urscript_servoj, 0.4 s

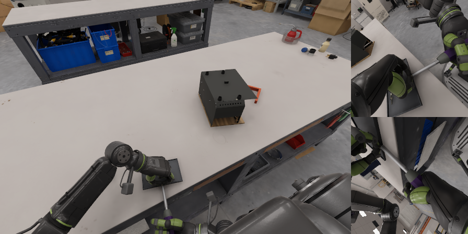R joints -1 51 -77 118 -107 -18 -70, 212 -10 34, 33 86 39, 35 27 -90, 0, tips 35 64 103, 20 39 67, 5 37 67, -9 32 64, -23 34 64. L joints 38 8 -61 88 68 -75 -42, 331 -101 1, -13 -1 -99, 23 97 -4, 0, tips 18 -39 105, 20 -52 107, 6 -45 62, -10 -43 56, -22 -42 51. Torso joints 397. Base. Head -26 46. Camera 92 -37 607, 62 -31 -72, -44 -90 0
servoj([-0.0253, 0.8965, -1.3354, 2.0526, -1.8696, -0.3214, -1.2198]) # right
rq_move(255) # right
set_thumb([0.035, 0.064, 0.103]) # right
set_index([0.020, 0.039, 0.067]) # right
set_middle([0.005, 0.037, 0.067]) # right
set_ring([-0.009, 0.032, 0.064]) # right
set_little([-0.023, 0.034, 0.064]) # right
servoj([0.6667, 0.1454, -1.0644, 1.5437, 1.1922, -1.3146, -0.7279]) # left
rq_move(255) # left
set_thumb([0.018, -0.039, 0.105]) # left
set_index([0.020, -0.052, 0.107]) # left
set_middle([0.006, -0.045, 0.062]) # left
set_ring([-0.010, -0.043, 0.056]) # left
set_little([-0.022, -0.042, 0.051]) # left
set_torso([0.397])
set_base([0.000, 0.000, 0.0000])
set_head([-0.4583, 0.8017])

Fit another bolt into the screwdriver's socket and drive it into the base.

servoj([-0.0291, 0.9042, -1.3337, 2.0629, -1.8744, -0.3165, -1.2357]) # right
set_thumb([0.034, 0.065, 0.102]) # right
set_index([0.021, 0.046, 0.058]) # right
set_middle([0.005, 0.045, 0.057]) # right
set_ring([-0.011, 0.042, 0.051]) # right
set_little([-0.022, 0.039, 0.045]) # right
servoj([0.6612, 0.1480, -1.0683, 1.5471, 1.1895, -1.3140, -0.7273]) # left
set_thumb([0.020, -0.045, 0.102]) # left
set_index([0.020, -0.047, 0.105]) # left
set_little([-0.021, -0.042, 0.051]) # left
set_base([0.000, 0.000, 0.0001])
set_head([-0.4557, 0.8024])
